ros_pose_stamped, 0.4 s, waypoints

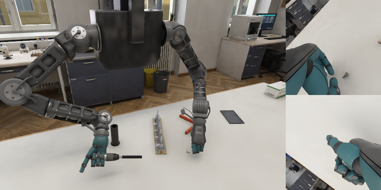R 392 -291 123, 96 -23 17, 13 -20 -97, 0, tips 65 96 80, 22 33 65, 5 31 59, -12 31 63. L 394 185 18, 0 0 -100, -84 55 0, 1, tips 18 -35 107, 18 -59 108, 6 -43 74, -10 -40 66. Base. Camera 903 -335 685, -80 37 -46, 42 91 1
right_pose: {position: {x: 0.3917, y: -0.2907, z: 0.1227}, orientation: {x: -0.438, y: 0.471, z: -0.640, w: 0.421}}
right_gripper: {position: 0.0000}
right_thumb: {thumb_x: 0.0647, thumb_y: 0.0956, thumb_z: 0.0797}
right_index: {index_x: 0.0218, index_y: 0.0332, index_z: 0.0653}
right_middle: {middle_x: 0.0047, middle_y: 0.0306, middle_z: 0.0594}
right_ring: {ring_x: -0.0115, ring_y: 0.0309, ring_z: 0.0631}
left_pose: {position: {x: 0.3935, y: 0.1855, z: 0.0184}, orientation: {x: 0.475, y: -0.880, z: -0.002, w: 0.001}}
left_gripper: {position: 0.0011}
left_thumb: {thumb_x: 0.0175, thumb_y: -0.0351, thumb_z: 0.1066}
left_index: {index_x: 0.0184, index_y: -0.0588, index_z: 0.1081}
left_middle: {middle_x: 0.0062, middle_y: -0.0435, middle_z: 0.0739}
left_ring: {ring_x: -0.0099, ring_y: -0.0402, ring_z: 0.0657}
base: {forward: 0.0000, left: 0.0000, turn_left: 0.000}

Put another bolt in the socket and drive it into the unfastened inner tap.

right_pose: {position: {x: 0.3919, y: -0.2909, z: 0.1231}, orientation: {x: -0.438, y: 0.473, z: -0.638, w: 0.421}}
right_thumb: {thumb_x: 0.0631, thumb_y: 0.0964, thumb_z: 0.0797}
right_index: {index_x: 0.0215, index_y: 0.0360, index_z: 0.0618}
right_middle: {middle_x: 0.0047, middle_y: 0.0346, middle_z: 0.0571}
right_ring: {ring_x: -0.0119, ring_y: 0.0338, ring_z: 0.0572}
left_pose: {position: {x: 0.3846, y: 0.1714, z: 0.0044}, orientation: {x: 0.471, y: -0.882, z: -0.003, w: -0.003}}
left_gripper: {position: 0.0007}
left_thumb: {thumb_x: 0.0176, thumb_y: -0.0351, thumb_z: 0.1066}
left_index: {index_x: 0.0184, index_y: -0.0586, index_z: 0.1080}
left_middle: {middle_x: 0.0061, middle_y: -0.0438, middle_z: 0.0733}
left_ring: {ring_x: -0.0099, ring_y: -0.0402, ring_z: 0.0658}
